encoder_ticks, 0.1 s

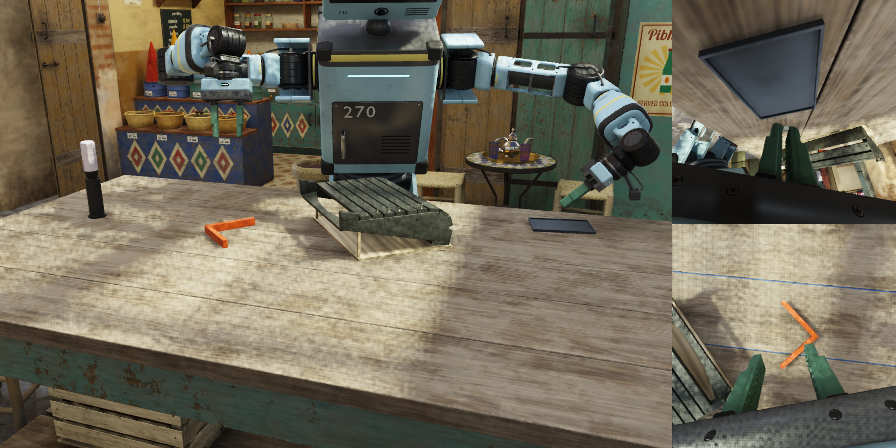R joints 127 72 -84 115 89 -91 43, 485 -371 255, 26 0 -97, 0 -100 0, 44. L joints 106 73 -102 71 140 -83 39, 439 457 65, -13 -71 -69, 84 -45 31, 6. Torso joints 391. Base. Camera 1900 -98 498, -95 -1 -32, -1 100 -1
3495,2863,1095,3356,3056,1008,2538,44,3255,2882,883,2857,3643,1106,2486,6,391,0,0,2048

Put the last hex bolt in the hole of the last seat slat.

3495,2863,1095,3356,3056,1008,2538,44,3253,2872,900,2859,3625,1102,2408,0,391,0,0,2048
